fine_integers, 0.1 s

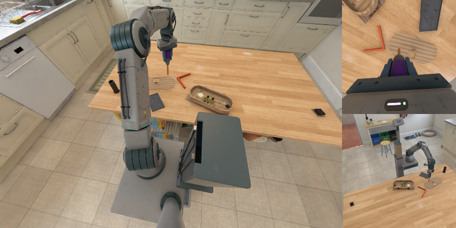R 81 -617 217, 0 0 -100, 82 58 0, 34. Base. Head -80 58. Camera -65 81 667, 9 -52 -85, -99 -17 0
8126,-61734,21677,14432,27903,12,3443,0,0,0,-13974,10138

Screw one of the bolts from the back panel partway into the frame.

4130,-63268,20159,15431,27443,-68,2443,-7,-6,-2,-13953,10138
